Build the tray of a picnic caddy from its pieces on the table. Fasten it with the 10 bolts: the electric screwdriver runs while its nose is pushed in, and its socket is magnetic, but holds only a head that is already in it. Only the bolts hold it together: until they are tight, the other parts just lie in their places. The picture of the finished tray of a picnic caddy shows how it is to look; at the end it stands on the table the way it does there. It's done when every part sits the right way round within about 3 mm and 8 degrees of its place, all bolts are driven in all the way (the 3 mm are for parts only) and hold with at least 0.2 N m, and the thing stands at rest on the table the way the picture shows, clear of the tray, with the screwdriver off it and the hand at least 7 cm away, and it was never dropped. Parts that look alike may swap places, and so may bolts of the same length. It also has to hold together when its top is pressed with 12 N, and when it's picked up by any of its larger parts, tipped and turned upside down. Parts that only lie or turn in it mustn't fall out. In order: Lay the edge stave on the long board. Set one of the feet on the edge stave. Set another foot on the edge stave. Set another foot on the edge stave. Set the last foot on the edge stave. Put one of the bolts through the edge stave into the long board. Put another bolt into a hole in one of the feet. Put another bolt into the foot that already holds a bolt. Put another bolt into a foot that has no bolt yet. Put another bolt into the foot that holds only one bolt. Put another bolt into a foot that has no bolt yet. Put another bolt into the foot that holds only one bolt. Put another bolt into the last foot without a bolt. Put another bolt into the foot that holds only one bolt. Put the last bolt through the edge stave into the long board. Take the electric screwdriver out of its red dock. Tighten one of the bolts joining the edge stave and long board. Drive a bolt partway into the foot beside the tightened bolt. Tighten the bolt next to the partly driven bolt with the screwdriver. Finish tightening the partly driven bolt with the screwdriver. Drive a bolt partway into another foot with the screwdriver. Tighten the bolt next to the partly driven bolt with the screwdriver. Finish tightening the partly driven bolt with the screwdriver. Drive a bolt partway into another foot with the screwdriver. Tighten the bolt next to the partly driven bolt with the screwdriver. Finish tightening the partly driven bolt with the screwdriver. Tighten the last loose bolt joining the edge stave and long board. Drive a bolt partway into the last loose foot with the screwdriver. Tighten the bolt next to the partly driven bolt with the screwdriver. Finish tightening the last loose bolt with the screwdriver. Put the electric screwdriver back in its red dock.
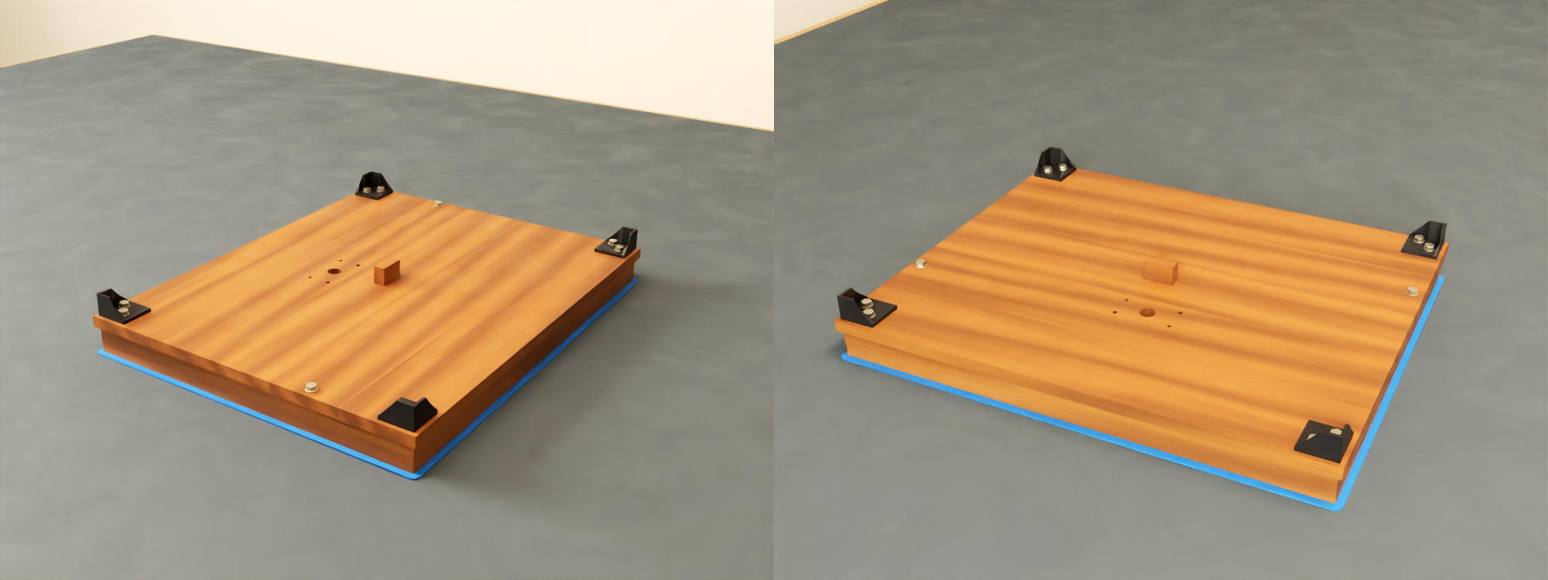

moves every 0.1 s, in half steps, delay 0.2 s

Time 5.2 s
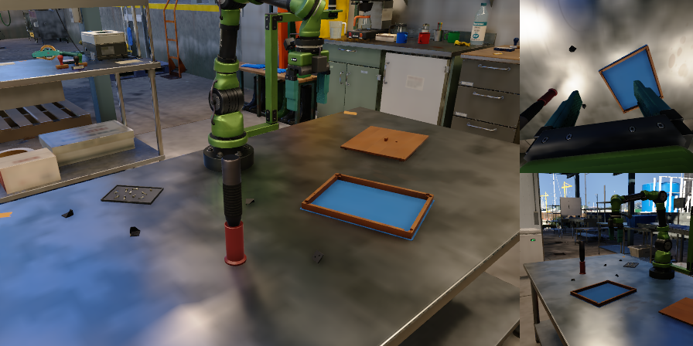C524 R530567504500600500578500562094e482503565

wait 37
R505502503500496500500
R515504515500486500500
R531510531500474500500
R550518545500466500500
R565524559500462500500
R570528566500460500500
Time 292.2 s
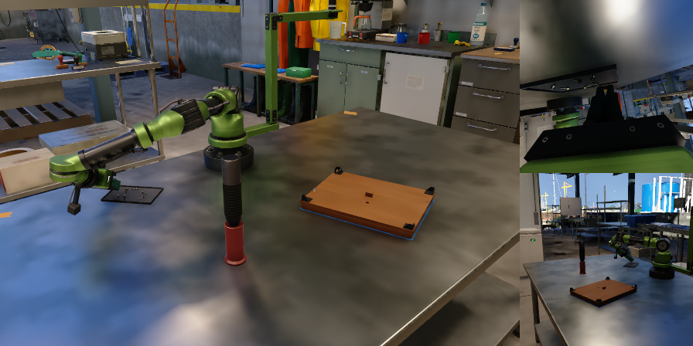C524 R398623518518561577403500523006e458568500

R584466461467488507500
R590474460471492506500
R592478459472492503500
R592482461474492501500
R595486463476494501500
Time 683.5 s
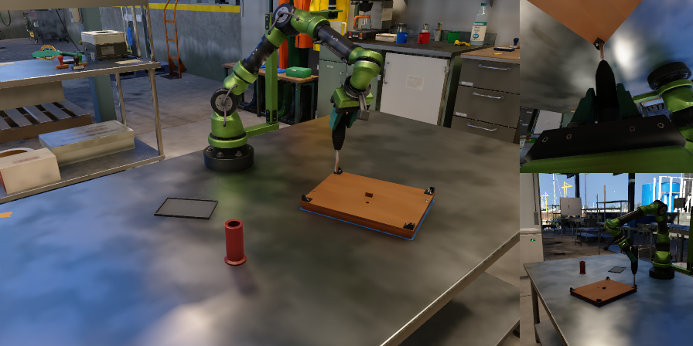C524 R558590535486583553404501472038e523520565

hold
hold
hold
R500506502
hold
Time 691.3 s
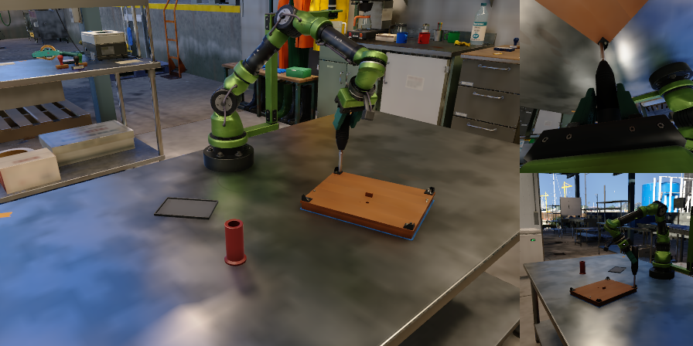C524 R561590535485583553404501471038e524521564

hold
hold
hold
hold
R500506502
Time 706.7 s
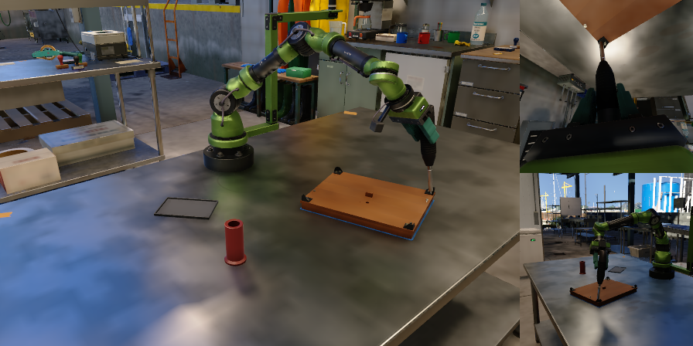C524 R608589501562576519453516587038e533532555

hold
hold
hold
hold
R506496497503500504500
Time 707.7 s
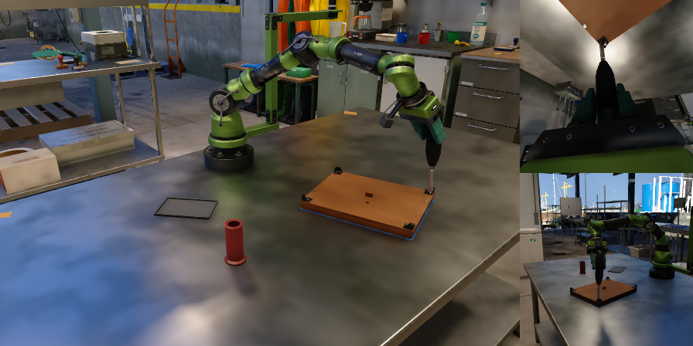C524 R612588499553582524452506588038e534538549

R502514498
hold
hold
hold
hold
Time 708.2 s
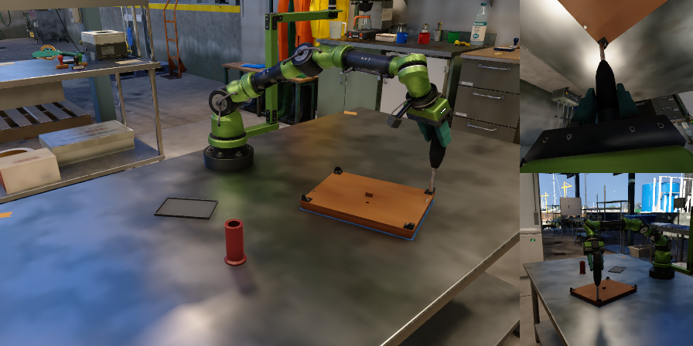C524 R614589497549583526452501588038e535544541

hold
hold
hold
hold
hold
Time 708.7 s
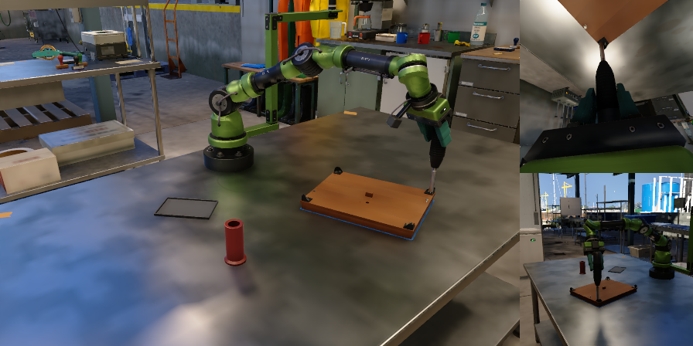C524 R614589497549583526452501588038e535544541

hold
hold
hold
hold
R500504500
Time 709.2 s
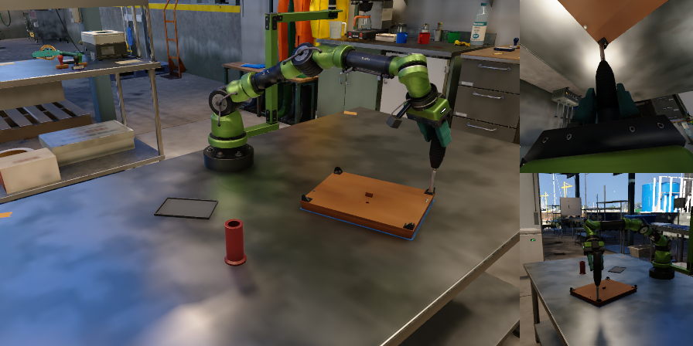C524 R614589497549583526452501588038e535544541

R500498500
hold
R502500500
hold
R500500500
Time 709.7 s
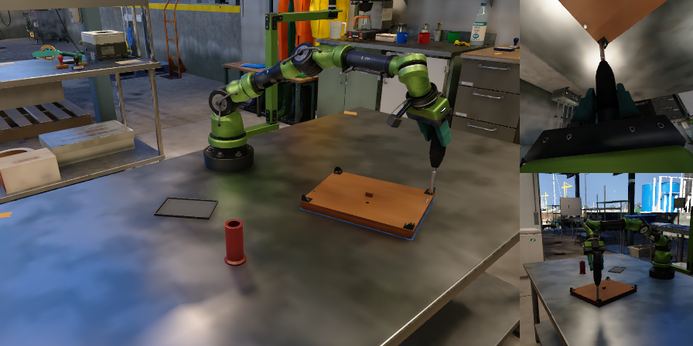C524 R614589497549583526452501588038e535544541

hold
hold
hold
hold
R500494500
R500488502
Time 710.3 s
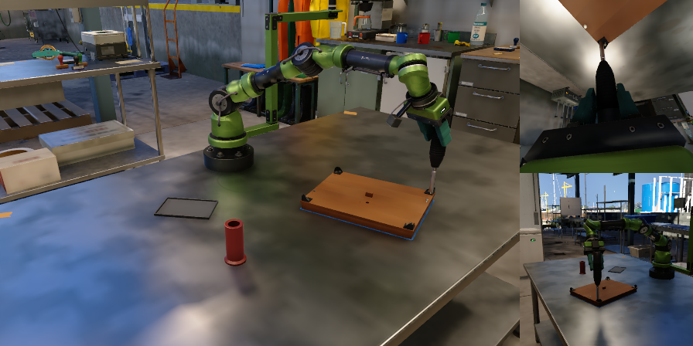C524 R614589497549583526452501588038e535544541

R500478502
R498470502
R485480507
R470490514
R470494514
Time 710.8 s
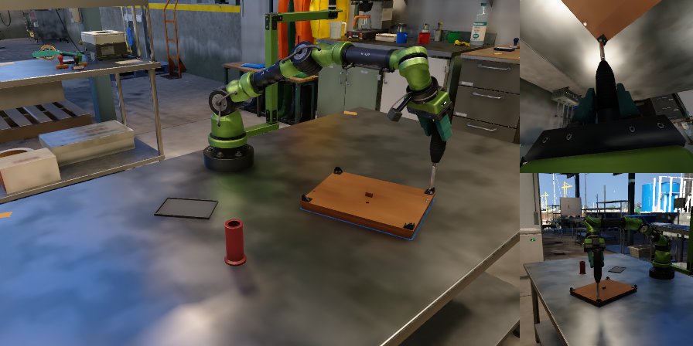C524 R613585498549583526452501588038e534543541

R476496511
R485496507
R491496506
R494496503
R496498501
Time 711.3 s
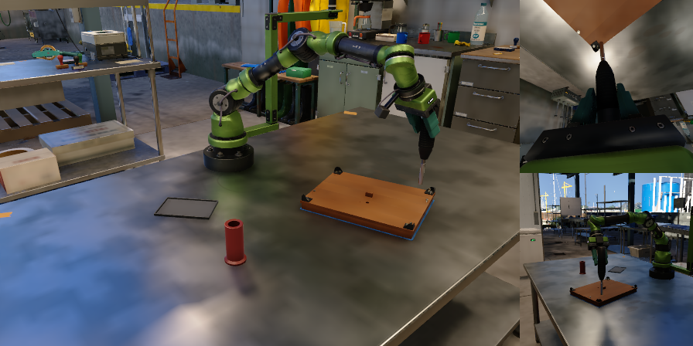C524 R607584501549583526452501588038e532535548

hold
hold
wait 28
R506498499
R523498493
R534500487
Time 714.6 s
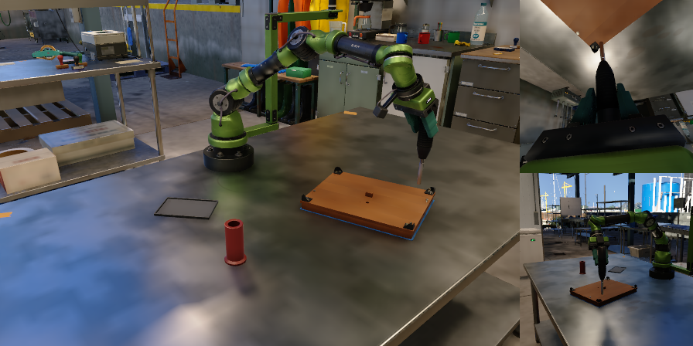C524 R606584501549583526452501588038e532535549

R538498486
R538498486
R538498486
R531500490
R514502497
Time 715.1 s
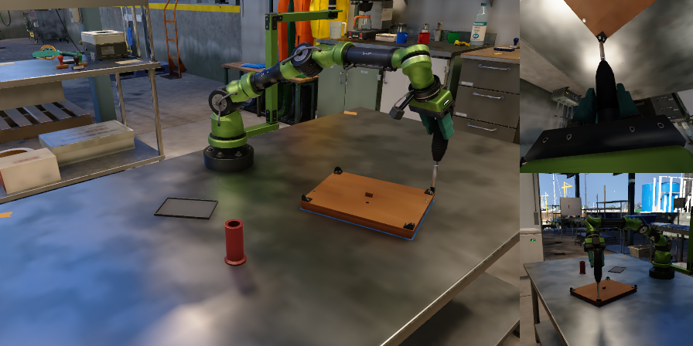C524 R617585498549584526452501588038e534548537

R502506502
R500510500
R498512500
R498510502
R496506503
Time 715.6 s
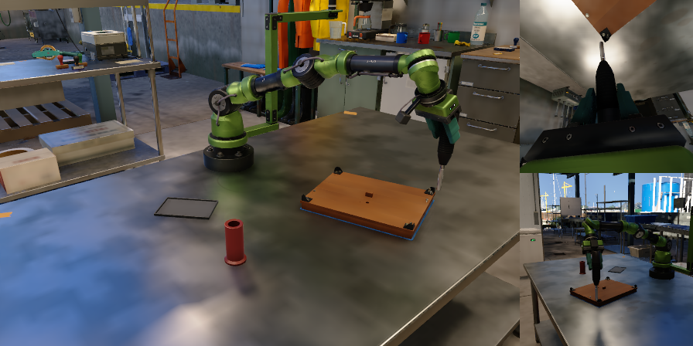C524 R619588497549583526452501588038e535550536

hold
hold
R498496500
hold
R498498502
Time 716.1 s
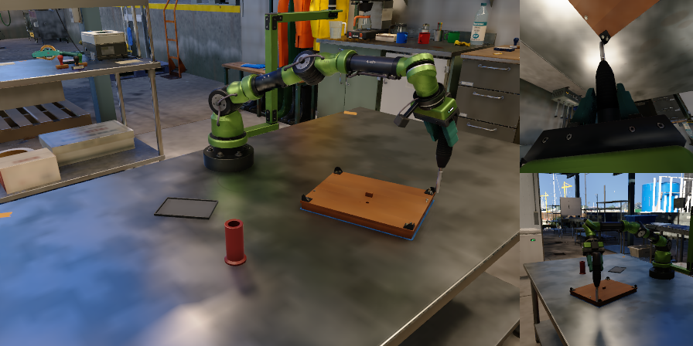C524 R618589498549583526452501588038e535549538

hold
R498496500
R498496500
R498498500
R498498500
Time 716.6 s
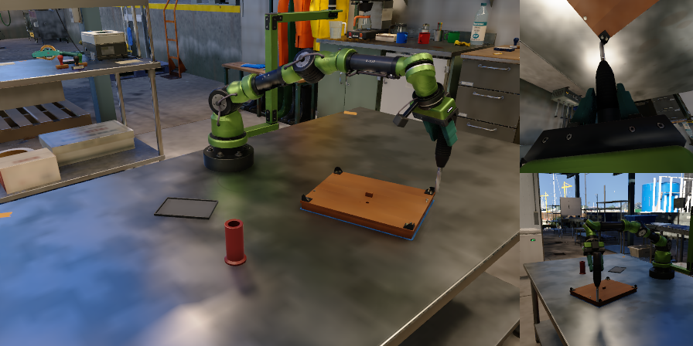C524 R618589498549583526452501588038e535548539

R498498500
hold
hold
hold
hold
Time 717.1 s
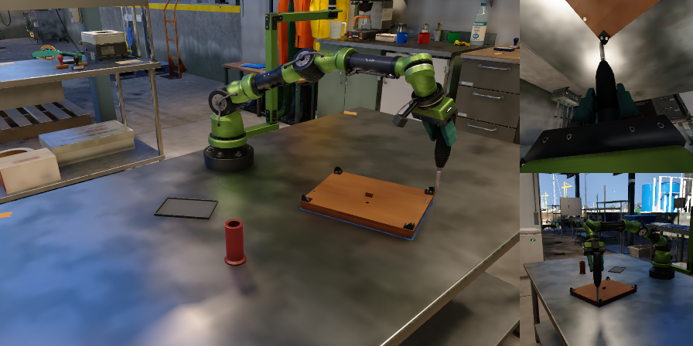C524 R617589498549583526452501588038e535548539

hold
hold
hold
hold
hold
hold
hold
hold
hold
hold
hold
hold
hold
hold
hold
hold
hold
hold
hold
hold
hold
hold
hold
hold
hold
hold
hold
hold
hold
R500496502
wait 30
R498498500
hold
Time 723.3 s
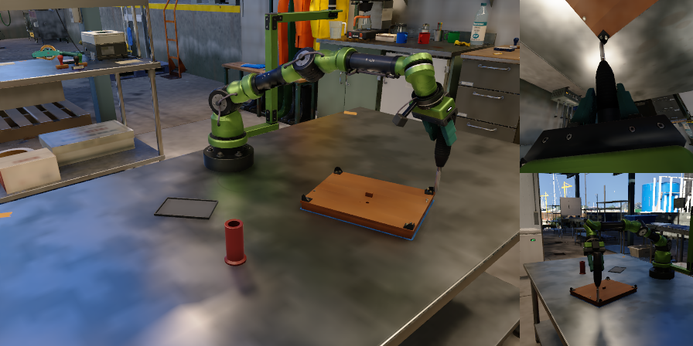C524 R617589498549583526452501588038e536547539

hold
hold
hold
hold
hold
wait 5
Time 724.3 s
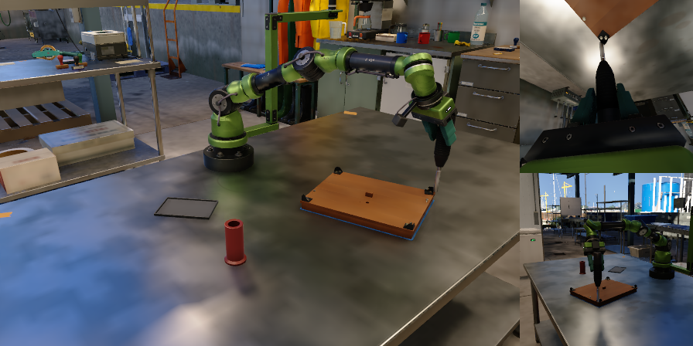C524 R617589498549583526452501588038e536547540

hold
hold
hold
hold
hold
hold
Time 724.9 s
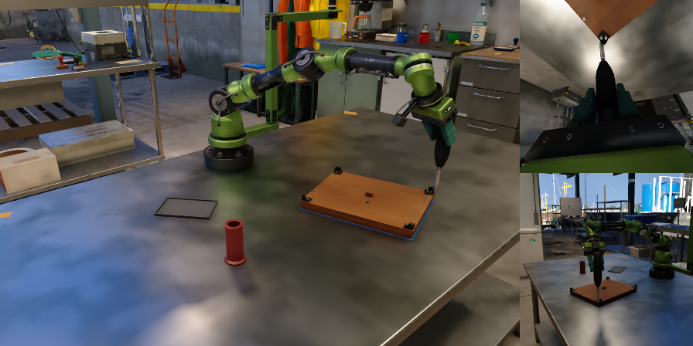C524 R617589498549583526452501588038e536547540

hold
hold
hold
hold
hold
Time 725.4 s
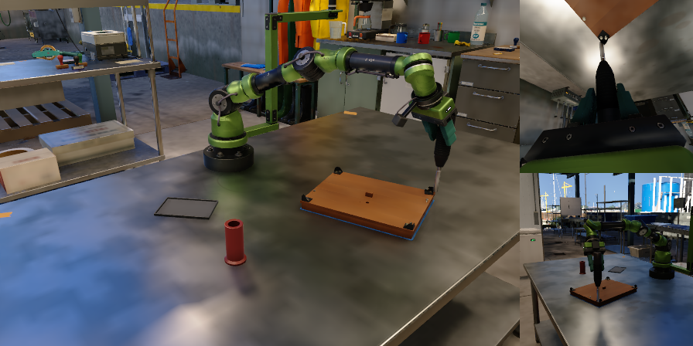C524 R617589498549583526452501588038e536547540

hold
hold
hold
hold
hold
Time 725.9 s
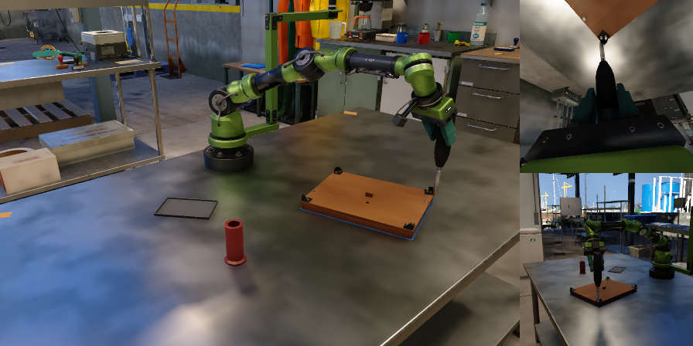C524 R617589498549583526452501588038e536547540

hold
hold
R502498498
R503498495
R507498495
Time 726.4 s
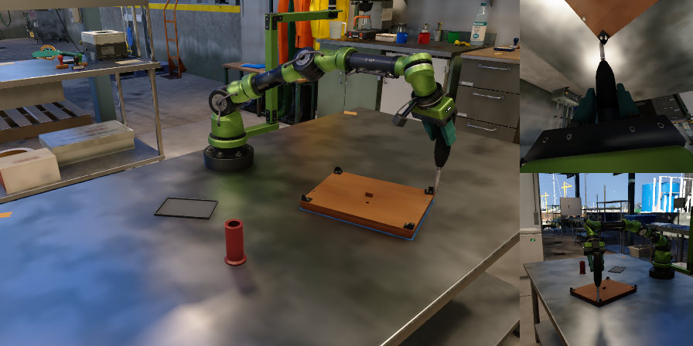C524 R617589498549583526452501588038e536547539

R507492495
R503480495
R502476500
R500480500
R492486502
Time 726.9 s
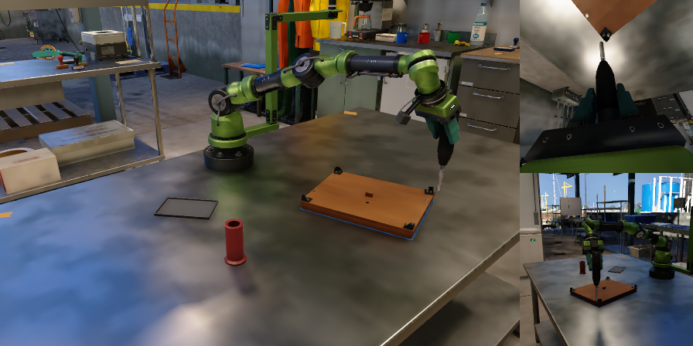C524 R619586497549583526452501588038e535551535

R477492507
R465494511
R460496512
R460496512
R462496514
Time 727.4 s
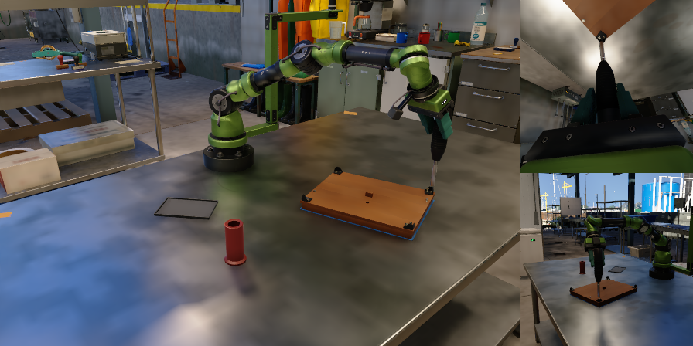C524 R613584499550583526452501588038e534543541

R471496510
R485496505
hold
hold
hold
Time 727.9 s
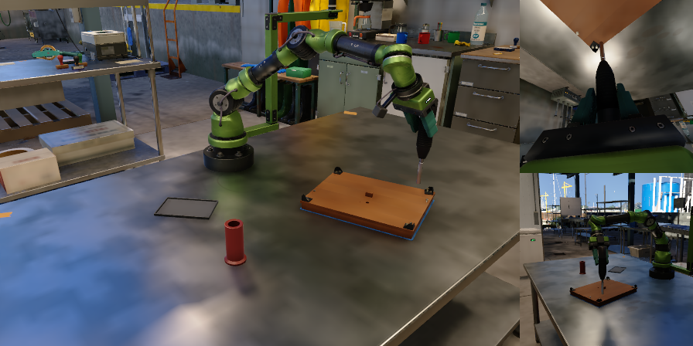C524 R606584501549583526452501588038e532534549

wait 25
R502498500
R515500495
R529504492
R529506492
R522504496
R512504498
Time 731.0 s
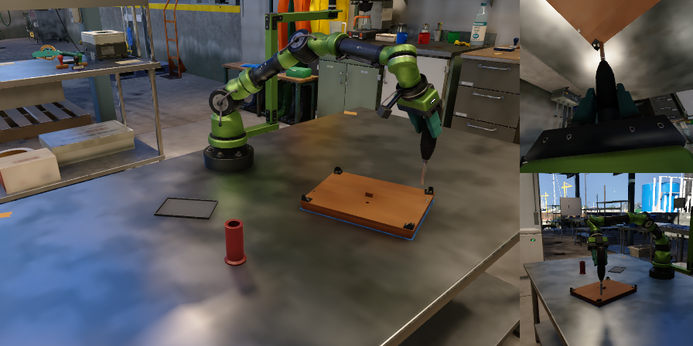C524 R610585500549583526452501588038e534539545

R506504501
R502502500
R500502500
hold
R498500502
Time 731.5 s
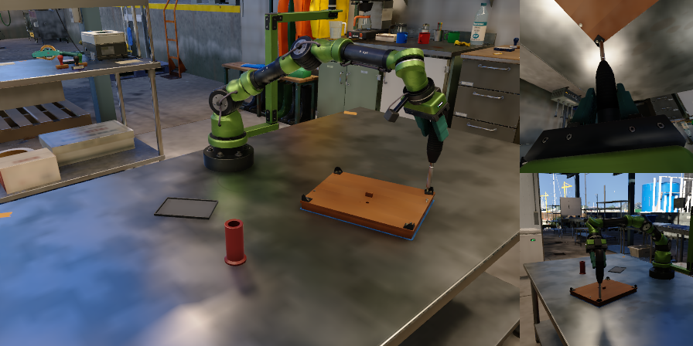C524 R613586500549583526452501588038e534541544

R498502500
R500502500
R500506500
R500508500
hold
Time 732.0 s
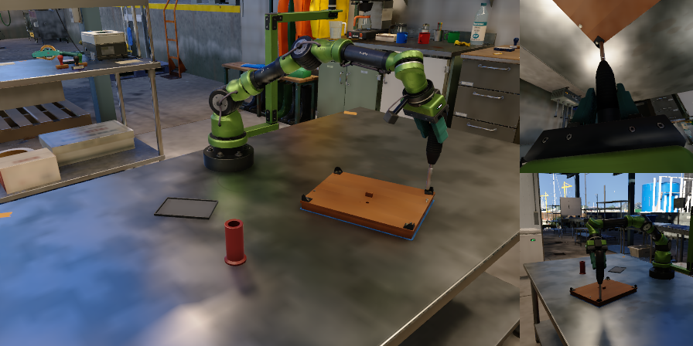C524 R612588500549583526452501588038e534541545

R500506498
hold
hold
hold
R500504500
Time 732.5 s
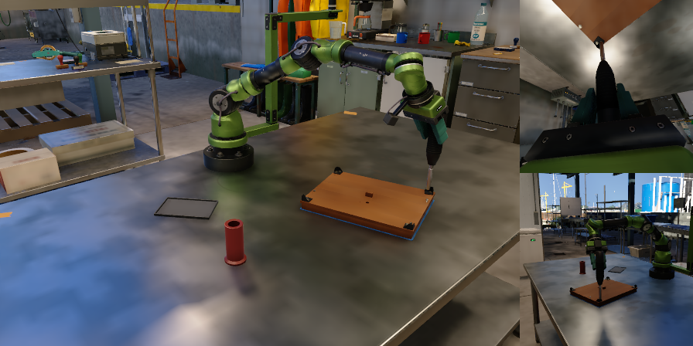C524 R612588500550583526452501588038e534541545

R500500500
R500496500
hold
hold
hold
hold
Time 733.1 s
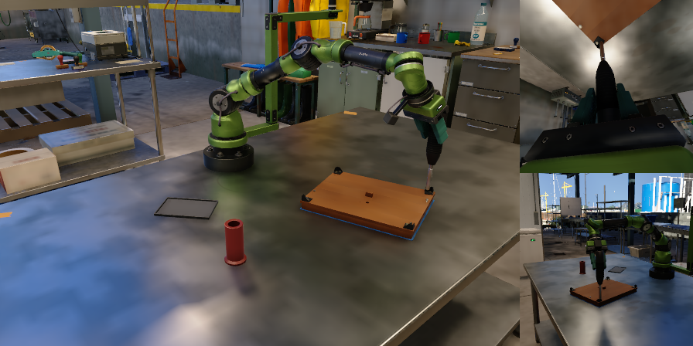C524 R612588500549583526452501588038e534541545

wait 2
R500498502
R502498502
R504498501
R504498501
R502502502
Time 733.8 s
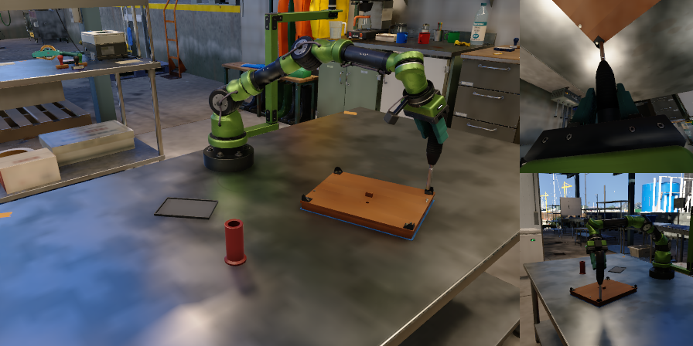C524 R613588500549583526452501588038e535541545

R502510502
R502514500
hold
hold
hold
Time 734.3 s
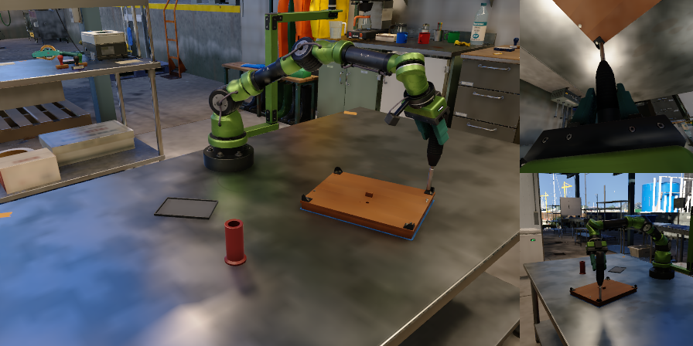C524 R613589500549583526452501588038e535541545

R500510502
hold
hold
R502508500
hold
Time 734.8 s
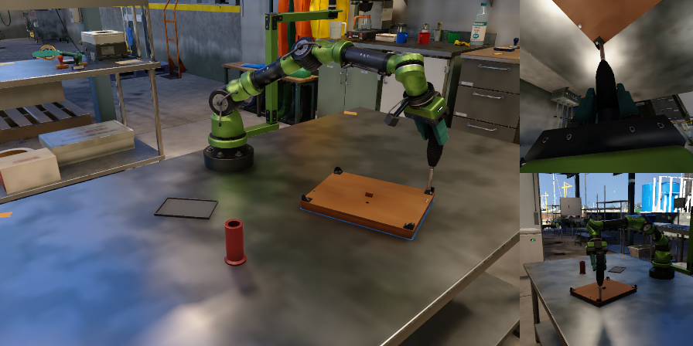C524 R613589500549583526452501588038e535541545

hold
R500510500
hold
hold
hold
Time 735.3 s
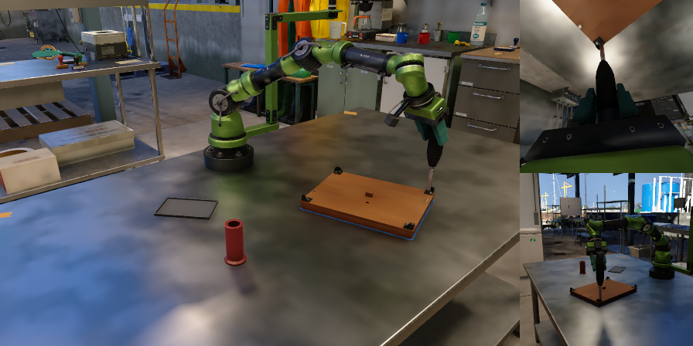C524 R613589500549583526452501588038e535541545

hold
R502510502
hold
hold
hold
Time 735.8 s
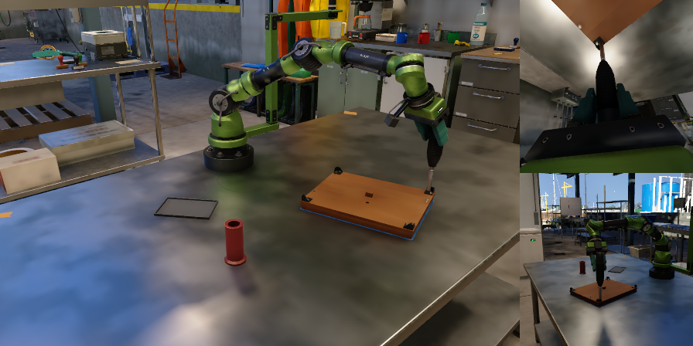C524 R613590500549583526452501588038e535541545

hold
hold
R500510500
hold
hold
